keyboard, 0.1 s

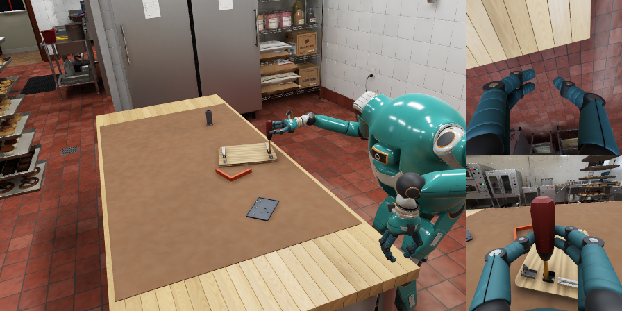R 140 763 1784, -95 10 -31, -31 0 95, 24, tips 0 -20 145, 12 21 146, -12 21 146. L 431 776 831, 0 100 0, 100 0 6, 29, tips 0 24 145, 12 -22 146, -12 -23 146. Base. Camera 1669, -3 45 89, 100 7 0

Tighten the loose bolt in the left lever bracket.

R> x15
